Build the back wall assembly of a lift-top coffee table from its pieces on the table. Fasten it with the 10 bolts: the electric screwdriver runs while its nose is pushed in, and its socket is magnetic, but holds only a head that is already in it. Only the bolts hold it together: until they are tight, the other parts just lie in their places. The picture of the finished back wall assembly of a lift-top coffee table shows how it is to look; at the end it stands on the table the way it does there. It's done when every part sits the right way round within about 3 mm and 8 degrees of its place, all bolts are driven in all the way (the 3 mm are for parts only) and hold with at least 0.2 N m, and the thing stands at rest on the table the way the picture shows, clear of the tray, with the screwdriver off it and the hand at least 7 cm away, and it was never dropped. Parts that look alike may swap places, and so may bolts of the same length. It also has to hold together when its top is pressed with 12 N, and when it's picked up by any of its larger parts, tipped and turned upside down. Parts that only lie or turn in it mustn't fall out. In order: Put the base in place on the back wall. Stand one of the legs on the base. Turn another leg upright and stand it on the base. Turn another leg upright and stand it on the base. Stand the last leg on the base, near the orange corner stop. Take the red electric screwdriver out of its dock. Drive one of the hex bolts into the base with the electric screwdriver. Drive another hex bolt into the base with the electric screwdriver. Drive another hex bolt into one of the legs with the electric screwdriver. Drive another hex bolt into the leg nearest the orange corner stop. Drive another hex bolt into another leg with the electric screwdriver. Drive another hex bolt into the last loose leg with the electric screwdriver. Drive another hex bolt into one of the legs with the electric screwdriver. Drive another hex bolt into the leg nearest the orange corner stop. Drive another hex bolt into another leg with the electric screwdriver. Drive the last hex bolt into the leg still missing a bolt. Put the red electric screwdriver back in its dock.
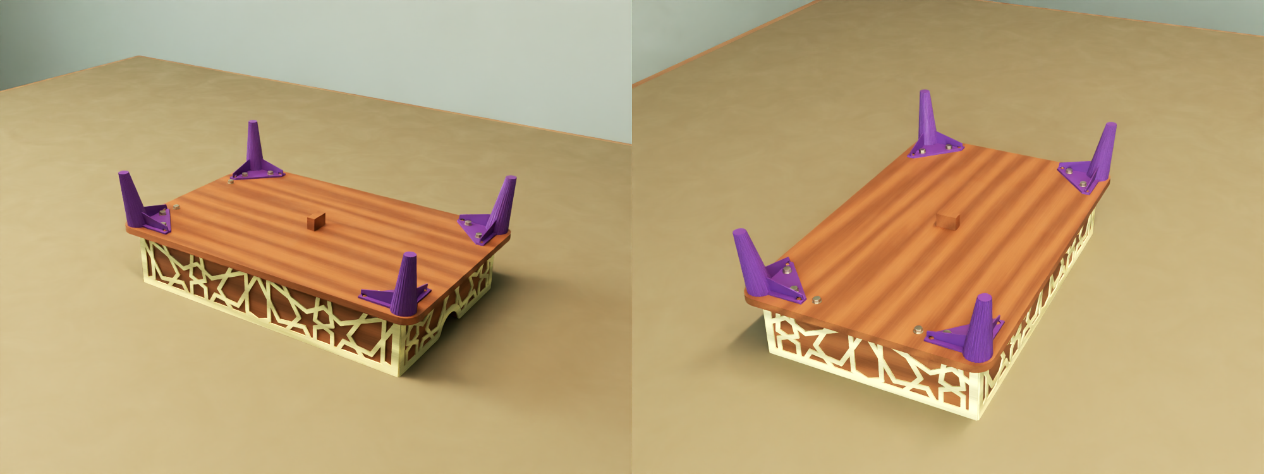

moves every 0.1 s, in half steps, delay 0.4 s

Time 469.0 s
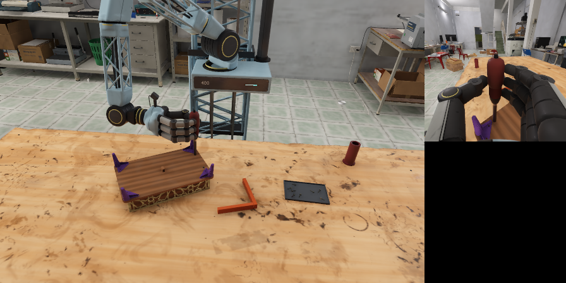C534 R484626469597502475475504403029t500473675i530525677m500526677r470524678e429513515

hold
R500504500
hold
Rm500489497
R500504500
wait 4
Rt500519493
hold
hold
R500500500
R500498500
R497498495506500499500
R495498487514500497500
R495500478521500493500
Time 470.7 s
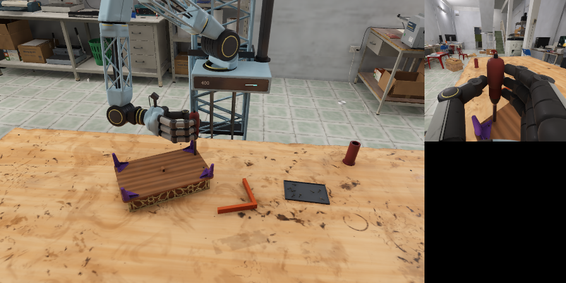C534 R484626469597502475474504403029t500473675i530525677m500526677r470524677e429513515

R494502471526500493500
R492506468528500492500
R492508468530500493500
R492510468530500493500
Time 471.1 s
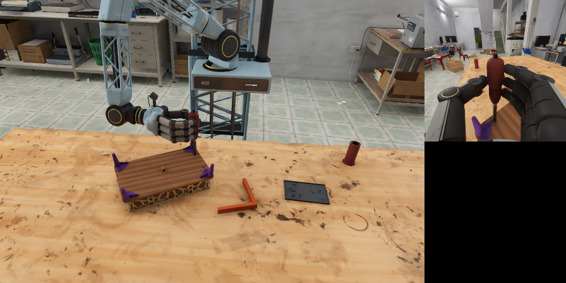C534 R484625468597502475475508404029t500473675i530525677m500526677r470524678e430513514

R493510470528502492500i500490497
R493510474524502494500
R494508480518502495500
R497506486510500497500
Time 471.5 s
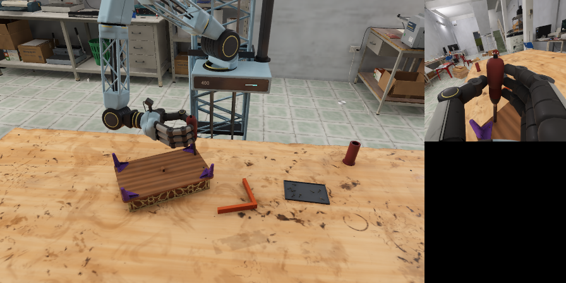C534 R482626462597502475476527407029t500473675i530524677m500526677r470524678e432515510

R498504492506500499500
R500498496
R501492497i500489496
R500486496
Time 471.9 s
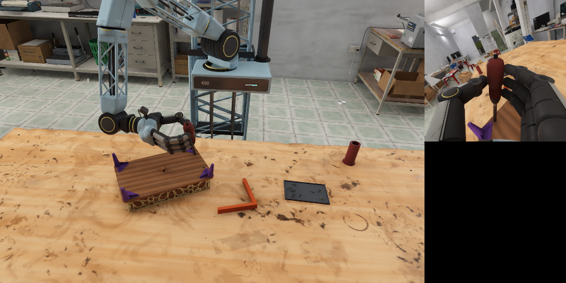C534 R481628457597502475477543413029t500473675i530525677m500526677r470524678e433517507

R498480492
R497478490
R498478492
R499486494
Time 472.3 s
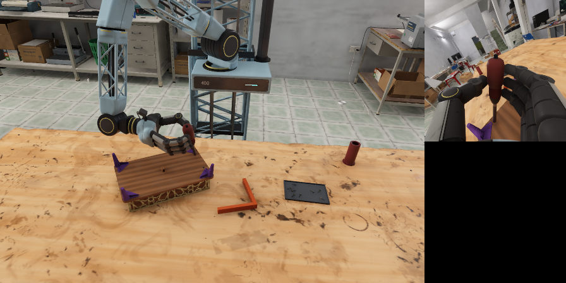C534 R481628455597502475477545414029t500473675i530525677m500526677r470524678e433517506

hold
hold
hold
hold
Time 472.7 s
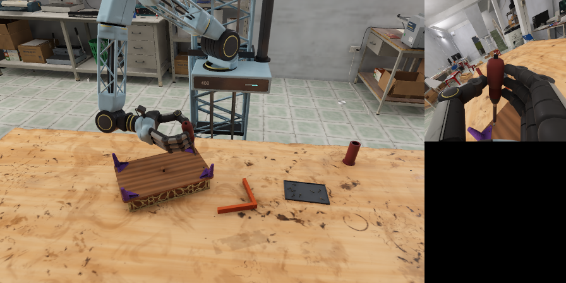C534 R480624453597502475477545414029t500473675i530525677m500526677r470524678e435514507

hold
hold
hold
hold
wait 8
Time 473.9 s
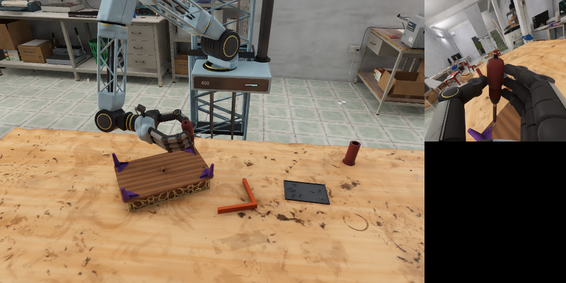C534 R480623453597502475477545414029t500473675i530525677m500526677r470524678e435514507

hold
hold
hold
hold
hold
hold
hold
hold
hold
hold
hold
hold
hold
Ri500490497
hold
hold
hold
hold
hold
hold
Rm500490497
hold
hold
hold
hold
hold
hold
Rr500489496
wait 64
Rm500490498
hold
hold
hold
Rm500490497
hold
hold
R500496500
R504490498
R511484494499498498500e513490495
R528478490496492500500
R548476484494486501500
